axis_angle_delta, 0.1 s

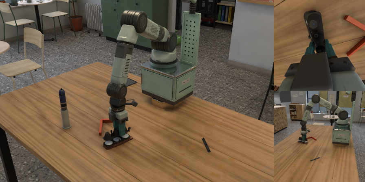R 472 77 52, 0 2 -100, -18 -98 -2, 38. Camera 1294 986 883, -65 -62 -45, -69 73 -1

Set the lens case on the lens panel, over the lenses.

position: 0.2 0.6 -0.3; rotation: 0.99 -0.12 -0.11 4.7; gripper: 3.4
